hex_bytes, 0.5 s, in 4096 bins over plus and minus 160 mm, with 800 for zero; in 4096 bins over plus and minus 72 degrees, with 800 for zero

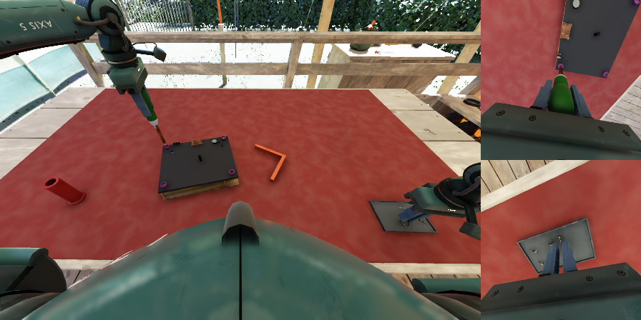R 482 458 171, 0 100 0, -99 0 14, 8. L -278 269 428, 0 100 0, 18 0 -98, 35. Base. Head 0 50. Camera 491, 0 77 64, 100 0 0

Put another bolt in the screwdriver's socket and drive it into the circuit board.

7EB8038D08018007E4EA98107FF85E800800800FDC800800800800800
